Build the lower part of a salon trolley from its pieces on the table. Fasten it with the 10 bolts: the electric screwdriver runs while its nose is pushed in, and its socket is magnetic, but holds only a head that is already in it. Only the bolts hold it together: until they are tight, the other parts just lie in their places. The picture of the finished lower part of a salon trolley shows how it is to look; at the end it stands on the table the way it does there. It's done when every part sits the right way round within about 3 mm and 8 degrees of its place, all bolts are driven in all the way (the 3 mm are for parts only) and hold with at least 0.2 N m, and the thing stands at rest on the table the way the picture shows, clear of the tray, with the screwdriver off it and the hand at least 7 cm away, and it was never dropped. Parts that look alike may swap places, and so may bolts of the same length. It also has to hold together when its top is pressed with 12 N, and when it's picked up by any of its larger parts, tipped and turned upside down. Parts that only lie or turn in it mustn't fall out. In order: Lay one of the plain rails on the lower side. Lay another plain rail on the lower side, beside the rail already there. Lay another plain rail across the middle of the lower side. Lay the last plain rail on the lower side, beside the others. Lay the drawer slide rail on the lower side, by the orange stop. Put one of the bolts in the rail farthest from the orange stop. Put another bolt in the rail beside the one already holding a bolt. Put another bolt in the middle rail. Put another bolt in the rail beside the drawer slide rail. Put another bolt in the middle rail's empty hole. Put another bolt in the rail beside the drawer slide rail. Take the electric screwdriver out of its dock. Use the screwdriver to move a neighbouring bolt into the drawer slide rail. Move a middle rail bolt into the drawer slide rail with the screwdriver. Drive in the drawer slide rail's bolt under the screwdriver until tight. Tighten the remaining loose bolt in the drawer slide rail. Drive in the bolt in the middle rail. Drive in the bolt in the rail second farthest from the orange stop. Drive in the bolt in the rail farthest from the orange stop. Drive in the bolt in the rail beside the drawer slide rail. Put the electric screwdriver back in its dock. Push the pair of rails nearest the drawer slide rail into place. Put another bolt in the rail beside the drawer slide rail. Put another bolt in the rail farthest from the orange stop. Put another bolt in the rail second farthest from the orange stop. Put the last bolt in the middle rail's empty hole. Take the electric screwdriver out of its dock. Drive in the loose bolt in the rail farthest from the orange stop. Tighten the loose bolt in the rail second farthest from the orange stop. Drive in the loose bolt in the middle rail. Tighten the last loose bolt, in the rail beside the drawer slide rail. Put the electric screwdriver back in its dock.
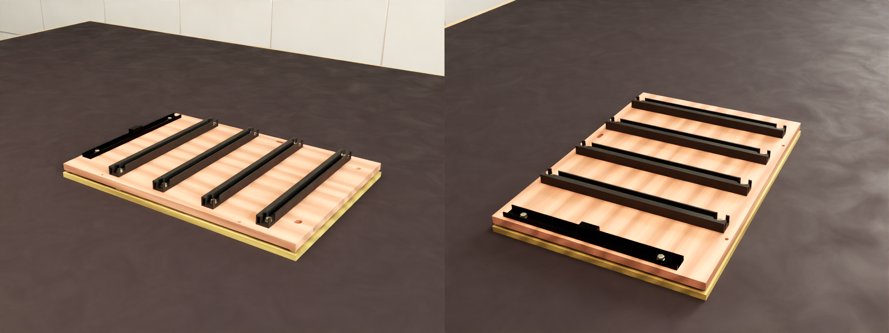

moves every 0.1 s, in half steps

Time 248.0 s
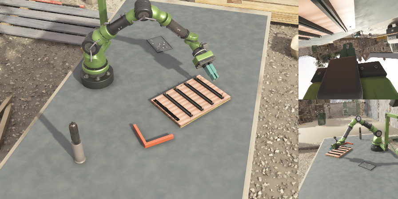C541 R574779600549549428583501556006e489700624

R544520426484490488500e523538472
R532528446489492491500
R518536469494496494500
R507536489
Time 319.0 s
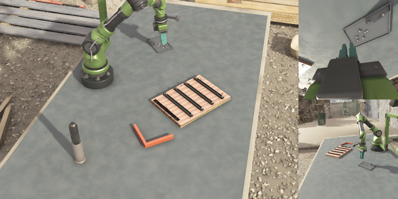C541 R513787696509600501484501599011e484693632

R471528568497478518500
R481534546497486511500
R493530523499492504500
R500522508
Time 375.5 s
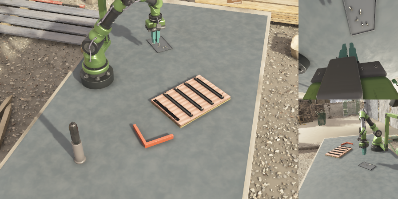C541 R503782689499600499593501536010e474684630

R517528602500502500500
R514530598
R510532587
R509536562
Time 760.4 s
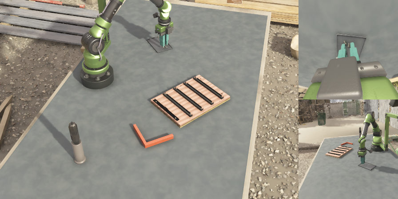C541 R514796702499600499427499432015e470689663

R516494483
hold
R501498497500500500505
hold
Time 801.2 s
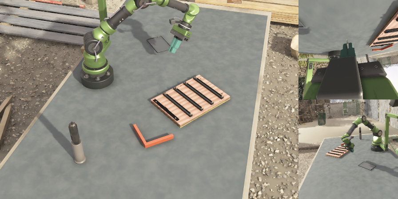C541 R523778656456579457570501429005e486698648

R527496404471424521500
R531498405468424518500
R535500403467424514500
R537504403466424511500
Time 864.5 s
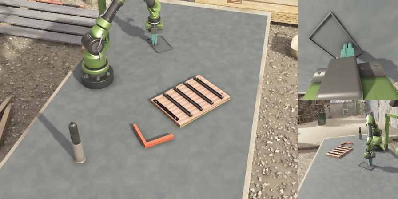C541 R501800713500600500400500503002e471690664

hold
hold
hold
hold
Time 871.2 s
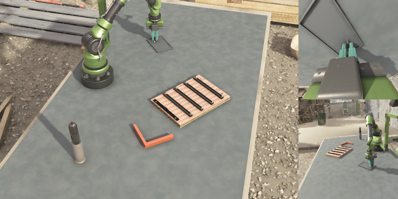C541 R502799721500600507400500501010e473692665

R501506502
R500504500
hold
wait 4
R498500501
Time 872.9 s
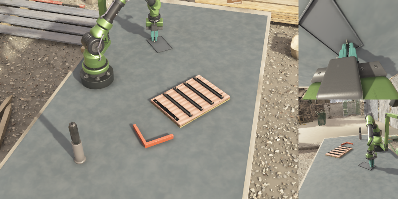C541 R501799722500600507400500501010e473692665

hold
R503502501
R500504500
hold
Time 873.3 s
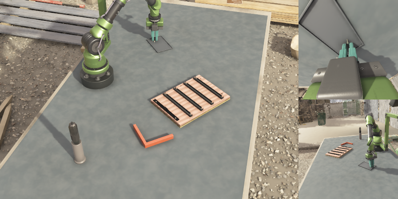C541 R502799722500600507400500501010e473692665

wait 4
R500500500500500500497
hold
hold
R500500500500500500508
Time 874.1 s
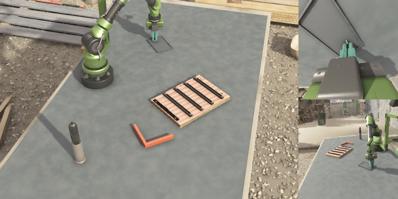C541 R501799722500600507400500501004e473692665

R500500500500500500497
hold
hold
R500500500500500500497
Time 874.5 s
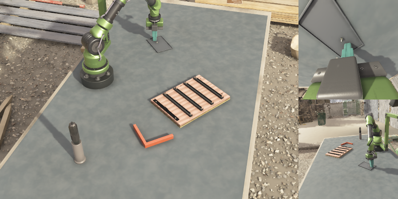C541 R501799722500600507400500501000e473692665

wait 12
R500500500500500500511
hold
hold
hold
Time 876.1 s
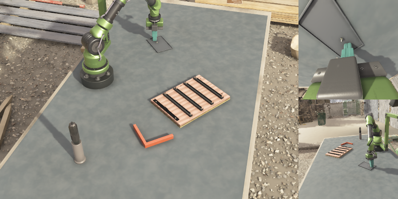C541 R501799722500600507400500501000e473692665

hold
hold
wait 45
R500496500
R499492498
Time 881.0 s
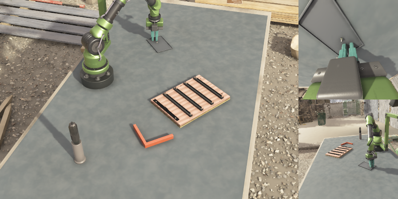C541 R501799722500600507400500501011e473692665

R499486490498500501500
R500484479496500501500
R500484466494500500500
R498488454492500500500
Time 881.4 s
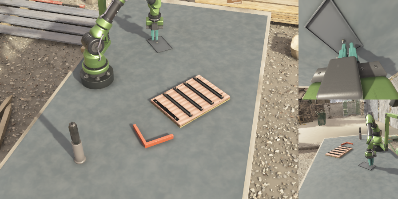C541 R501796718499600505400499501011e471690663

R500492458492500500500
R501494468492500500500
R501496483
hold
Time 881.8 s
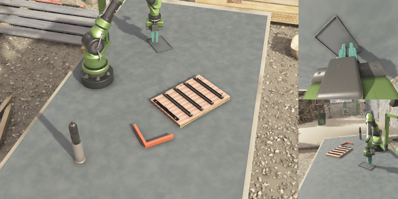C541 R501795711499600500400499501011e469687661

R499500498
hold
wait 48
R500494500
R498484501
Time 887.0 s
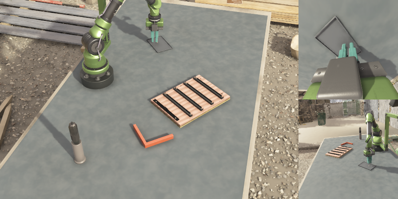C541 R501794710499600499400499501011e469687661

R499474503500492500500
R501466504500480500500
R504470505500462500500
R504482505500444500500
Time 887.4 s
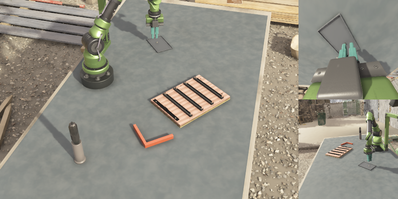C541 R501788711499600500401499486011e468685659

R504494507500430500500
R505500509500422500500
R507502508500420500500
R506502506500420500500e522512489
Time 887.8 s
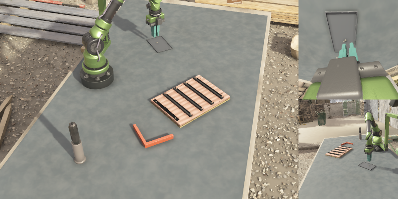C541 R502787713499600499418499443011e471687657

R504502507500420500500
R505500509500420500500
R505500511500420500500
R507502508500420500500
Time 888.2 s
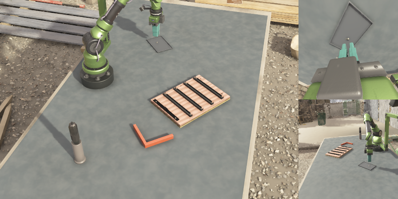C541 R504788715500600499471499404011e475689656

R505502509500418500500
R505500509500418500500
R505502509500420500500
R505502509500420500500e520516492
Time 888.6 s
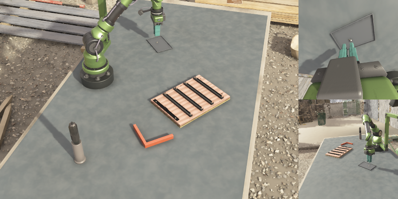C541 R505788717500600499530499405011e478692655

R505502509500420500500
R506500506500420500500
R504504507500422500500
R504506507500424500500
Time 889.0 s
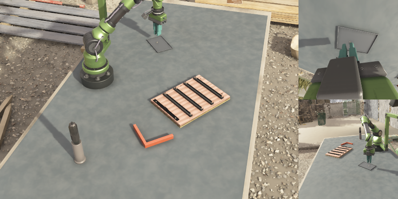C541 R506788718500600499578500437011e482695654

R502514508500436500500
R502522506500454500500
R501528504500474500500
R501524502
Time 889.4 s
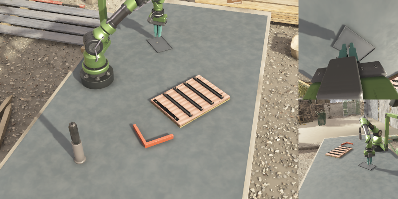C541 R506792720499600499595500468011e485698655

R500516500
R500508500
hold
hold
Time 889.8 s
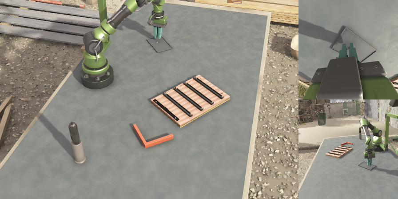C541 R506795720500600499595500468011e485699655

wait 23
R499500498
R498502494500498500500
R498504486500496500500
R494506475500494500500e504496480
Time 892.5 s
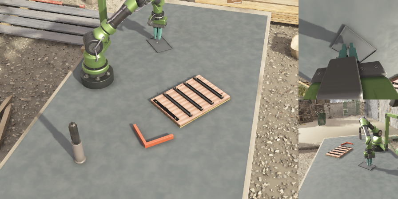C541 R506795718500600499595500470011e485699654

R490510468500494500500
R490512468500494500500
R492514473500494500500
R495514483
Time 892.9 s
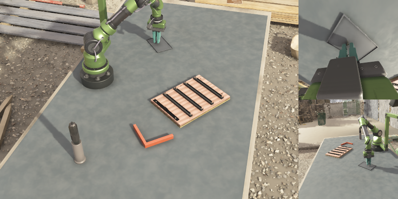C541 R504798712500600499597500474011e486698650

R499514490
R500510494
R499506498
R500502500
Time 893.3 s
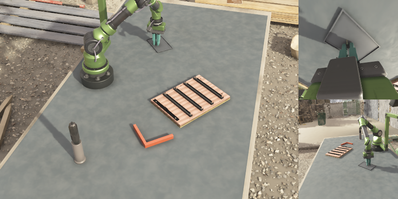C541 R504800710500600499597500474011e486698649

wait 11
R500500500500500500497
R500500500500500500508
hold
hold
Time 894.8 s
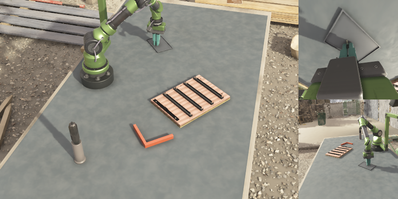C541 R504800710500600499597500474006e486698649

R500500500500500500497
R500500500500500500497
hold
hold
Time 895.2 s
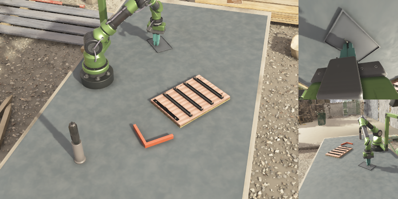C541 R504800710500600499597500474000e486698649

hold
R500500500500500500497
hold
hold
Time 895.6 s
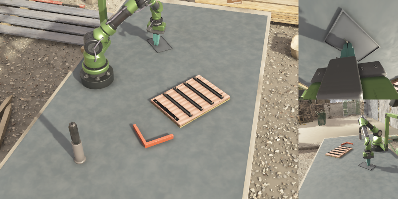C541 R504800710500600499597500474000e486698649

R500500500500500500508
hold
hold
hold
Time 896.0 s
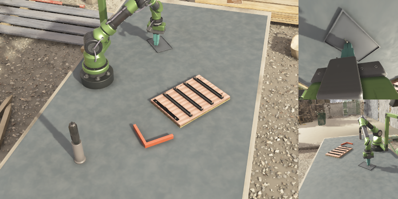C541 R504800710500600499597500474000e486698649

hold
hold
hold
R500500500500500500511
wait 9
R500498500
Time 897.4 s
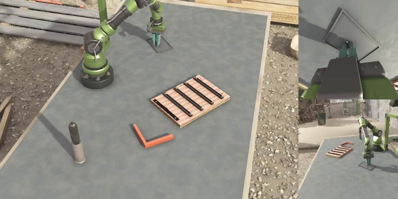C541 R504800710500600499597500474011e486698649

R499492503
R500486508
R505482515
R508482527
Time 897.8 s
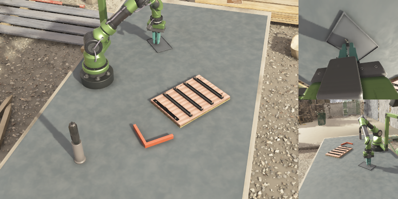C541 R504797712500600499597500475011e485697650

R509486537
R509490535
R508494525
R505496515
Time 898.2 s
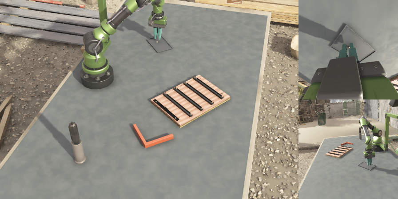C541 R506795718500600499597500475011e486699654

hold
hold
hold
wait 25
R501502496500490500500
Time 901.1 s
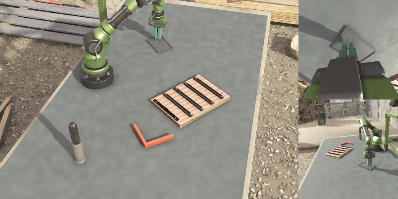C541 R506795719500600499597500475011e486700655

R498504488500476500500
R499510477500458500500
R498514467500440500500
R498518467500442500500
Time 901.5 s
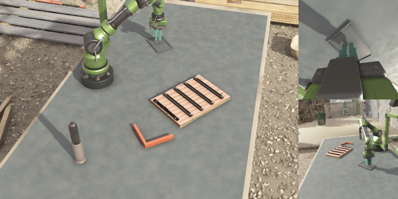C541 R506797715500600499600500504011e487700651

R499518475500456500500e512508477
R500516485500476500500
R498512494
R500506500500498500500
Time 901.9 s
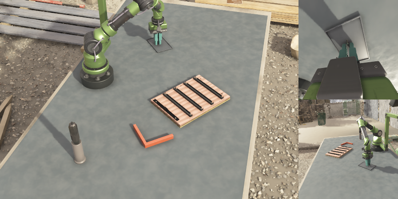C541 R506800711500600500597500525011e489701648

hold
R500500500
hold
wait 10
R499500503
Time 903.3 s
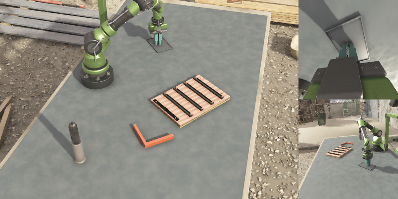C541 R506800712500600500597500525011e489701648

hold
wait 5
R501500497
hold
hold
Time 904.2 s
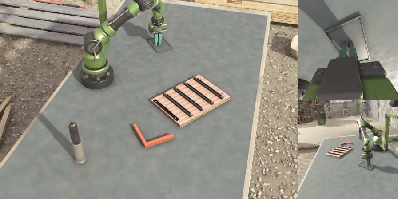C541 R506800712500600500597500525011e489701648

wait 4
R500500500500500500497
R500500500500500500508
hold
hold
hold
R500500500500500500497
hold
hold
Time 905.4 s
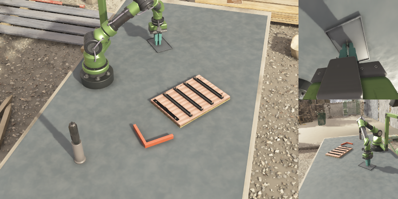C541 R506800712500600500597500525008e489701648

hold
hold
hold
hold
R500500500500500500496
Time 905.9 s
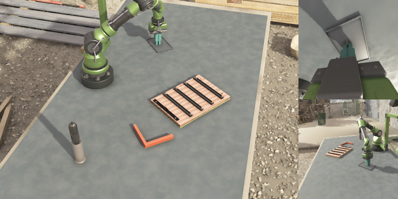C541 R506800712500600500597500525005e489701648

hold
hold
R500500500500500500508
hold
hold
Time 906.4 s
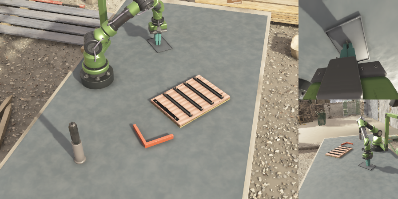C541 R506800712500600500597500525005e489701648

hold
hold
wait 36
R500494500500500500504
R500484500
